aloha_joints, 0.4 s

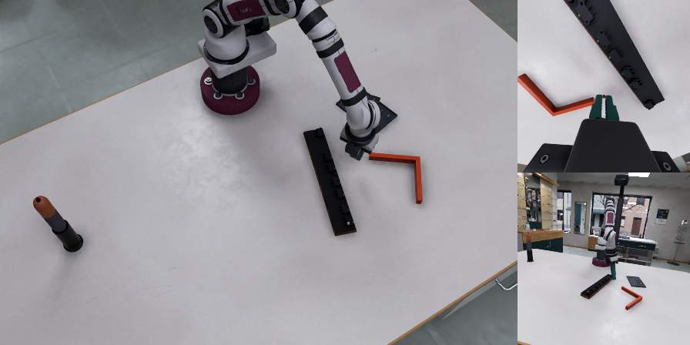R joints -14 43 94 2 57 48, 394 152 70, -13 20 -97, -88 -47 2, 6. Camera 888 -409 1184, -44 25 -86, 50 86 -1
[-0.240, 0.744, 1.649, 0.035, 0.992, 0.845, 0.08]

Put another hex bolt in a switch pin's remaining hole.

[-0.336, 0.806, 1.511, -0.532, 0.975, 1.312, 0.07]
